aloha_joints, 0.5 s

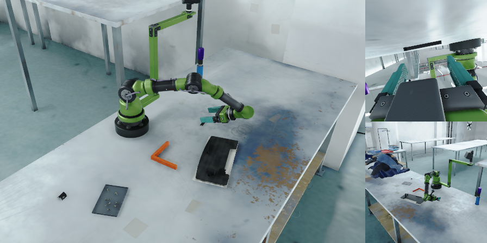R joints -23 71 20 59 -50 150 -32, 272 267 51, -92 -15 -36, 16 -99 0, 92. Camera 996 -1009 1005, -47 68 -56, 81 58 3
[-0.395, 1.234, 0.340, 1.037, -0.868, 2.625, -0.562, 0.98]

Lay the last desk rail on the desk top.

[-0.405, 1.269, 0.331, 1.015, -0.840, 2.593, -0.544, 0.98]
